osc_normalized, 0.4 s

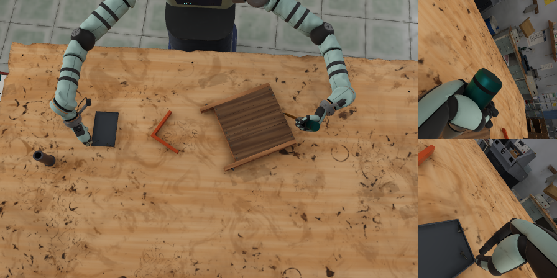R 737 -399 50, 0 0 -100, 91 41 0, 0, tips 13 31 103, 14 45 104, 5 37 58. L 668 391 175, 14 -97 19, -80 0 60, 0, tips 13 -46 98, 19 -38 101, 4 -30 97. Base. Camera 1075 80 1466, -25 -1 -97, -5 100 1

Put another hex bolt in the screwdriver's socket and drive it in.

[0.000, 0.000, 0.000, 0.000, 0.000, 0.000, 1.00, 0.000, 0.000, 0.000, 0.000, 0.000, 0.000, 0.000, 0.000, 0.000, -0.009, -0.057, -0.026, 0.000, 0.000, 0.000, 1.00, 0.000, 0.000, 0.000, 0.000, 0.000, 0.000, 0.000, 0.000, 0.000, 0.000, 0.000, 0.000]
